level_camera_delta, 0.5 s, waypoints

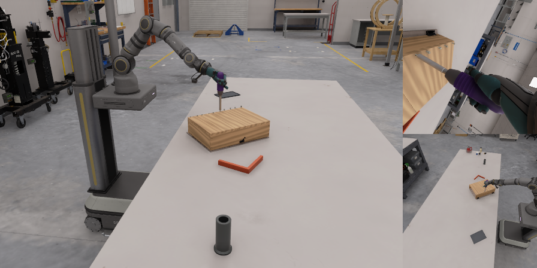R 100 380 1442, 29 44 -85, 94 4 34, 0, tips 55 81 66, 17 28 72, 4 22 57. Base. Camera 607, 0 40 92, 100 1 0

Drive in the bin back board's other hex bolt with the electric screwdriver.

R499507500500501501500t499499501i501499491m501504492 B500500500
